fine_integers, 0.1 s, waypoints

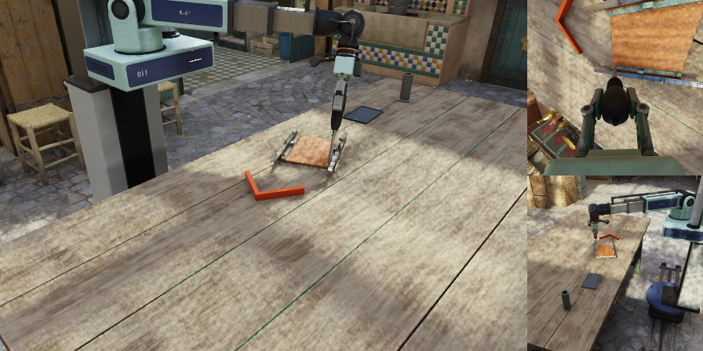R 645 249 168, 18 -41 -89, -37 81 -45, 37. Base. Camera 1292 -750 610, -60 63 -50, 73 68 0
64488,24939,16761,-6246,29031,-6948,3718,0,0,0

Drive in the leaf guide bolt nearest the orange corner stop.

64393,24337,18702,-6235,29028,-6902,0,-1,-8,2
